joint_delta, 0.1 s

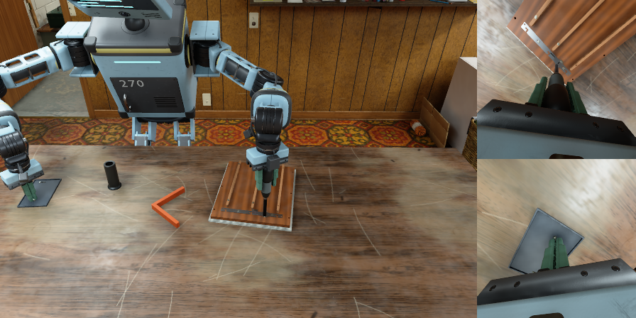R joints 110 52 -102 92 -96 71 -8, 529 -328 775, 0 0 -100, 76 -65 0, 2. L joints 105 45 -63 56 -108 98 -148, 626 458 912, 2 0 -100, -42 91 0, 36. Torso joints 392. Base. Camera 1488 387 1587, -83 -1 -56, -1 100 0

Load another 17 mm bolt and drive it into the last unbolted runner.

R500499500498501500499499 L496496498490501496495464 B500500500
